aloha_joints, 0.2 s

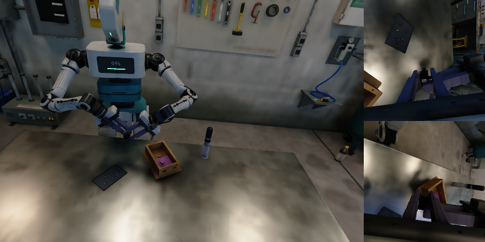R joints 53 20 -54 97 79 -79 67, 437 71 167, -7 65 -76, 13 76 64, 25. L joints 53 39 -49 87 106 -80 26, 475 78 173, -14 -75 -65, -10 -64 76, 35. Torso joints 364. Base. Camera 1337 179 855, -81 17 -56, 14 99 9
[0.920, 0.685, -0.857, 1.522, 1.843, -1.398, 0.459, 0.27, 0.930, 0.340, -0.935, 1.689, 1.385, -1.379, 1.176, 0.20, 0.364, 0.000, 0.000, 0.000]

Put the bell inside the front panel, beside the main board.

[0.915, 0.681, -0.859, 1.524, 1.837, -1.391, 0.461, 0.27, 0.930, 0.341, -0.934, 1.691, 1.385, -1.378, 1.177, 0.00, 0.364, 0.000, 0.000, 0.000]
